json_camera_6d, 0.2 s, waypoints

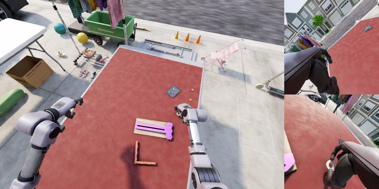R 281 147 900, 0 52 85, -36 -80 49, 15, tips 15 25 109, 23 65 110, 5 45 64, -12 43 57, -28 40 52. L -361 81 657, 0 29 96, -34 90 -27, 26, tips 15 -18 108, 23 -75 110, 5 -43 74, -11 -40 66, -27 -37 60. Base. Head 0 58. Camera 1627, 0 -53 -85
{"right": {"position": [0.281, 0.147, 0.900], "rotation": [-0.934, 0.304, -0.187, -0.357, -0.795, 0.490], "gripper": 0.015, "thumb": [0.015, 0.025, 0.109], "index": [0.023, 0.065, 0.110], "middle": [0.005, 0.045, 0.064], "ring": [-0.012, 0.043, 0.057], "little": [-0.028, 0.040, 0.052]}, "left": {"position": [-0.361, 0.081, 0.657], "rotation": [0.939, 0.329, -0.100, -0.344, 0.898, -0.274], "gripper": 0.026, "thumb": [0.015, -0.018, 0.108], "index": [0.023, -0.075, 0.110], "middle": [0.005, -0.043, 0.074], "ring": [-0.011, -0.040, 0.066], "little": [-0.027, -0.037, 0.060]}, "base": [0.000, 0.000, 0.000], "head": [-0.001, 1.012]}

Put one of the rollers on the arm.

{"right": {"position": [0.266, 0.155, 0.874], "rotation": [-0.921, 0.332, -0.205, -0.390, -0.784, 0.483], "gripper": 0.000, "thumb": [0.016, 0.030, 0.107], "index": [0.023, 0.060, 0.108], "middle": [0.005, 0.045, 0.064], "ring": [-0.012, 0.043, 0.056], "little": [-0.027, 0.040, 0.052]}, "left": {"position": [-0.361, 0.081, 0.657], "rotation": [0.939, 0.329, -0.100, -0.344, 0.898, -0.274], "gripper": 0.027, "thumb": [0.016, -0.018, 0.108], "index": [0.024, -0.075, 0.109], "middle": [0.005, -0.043, 0.074], "ring": [-0.011, -0.040, 0.066], "little": [-0.027, -0.037, 0.060]}, "base": [0.000, 0.000, 0.000], "head": [0.001, 1.012]}
